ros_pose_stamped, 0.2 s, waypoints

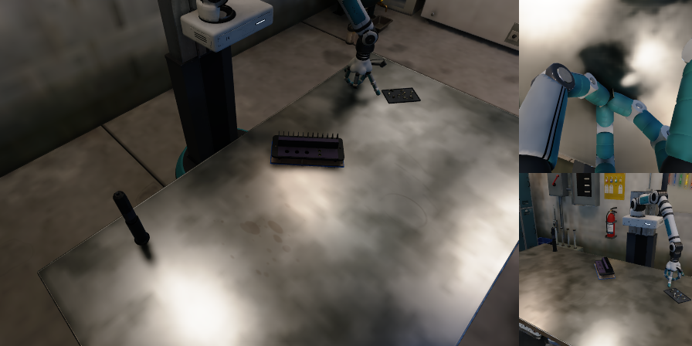R 483 450 2, 0 0 -100, -24 -97 0, 1, tips 0 -8 132, 109 -35 133, 6 6 134, -6 7 134, -110 -36 132. Base. Camera 1113 -834 973, -46 46 -76, 72 70 -1
pose: {position: {x: 0.4834, y: 0.4503, z: 0.0025}, orientation: {x: -0.992, y: 0.123, z: 0.003, w: 0.001}}
gripper: {position: 0.0010}
thumb: {thumb_x: 0.0000, thumb_y: -0.0075, thumb_z: 0.1324}
index: {index_x: 0.1091, index_y: -0.0353, index_z: 0.1327}
middle: {middle_x: 0.0064, middle_y: 0.0059, middle_z: 0.1335}
ring: {ring_x: -0.0059, ring_y: 0.0071, ring_z: 0.1337}
little: {little_x: -0.1100, little_y: -0.0356, little_z: 0.1319}
base: {forward: 0.0000, left: 0.0000, turn_left: 0.000}

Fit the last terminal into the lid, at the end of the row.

pose: {position: {x: 0.4848, y: 0.4489, z: 0.0045}, orientation: {x: -0.992, y: 0.123, z: 0.002, w: 0.001}}
gripper: {position: 0.0000}
thumb: {thumb_x: 0.0000, thumb_y: -0.0039, thumb_z: 0.1297}
index: {index_x: 0.0987, index_y: -0.0323, index_z: 0.1401}
middle: {middle_x: 0.0012, middle_y: 0.0018, middle_z: 0.1301}
ring: {ring_x: -0.0020, ring_y: 0.0029, ring_z: 0.1303}
little: {little_x: -0.1000, little_y: -0.0325, little_z: 0.1401}
base: {forward: -0.0001, left: 0.0000, turn_left: 0.000}
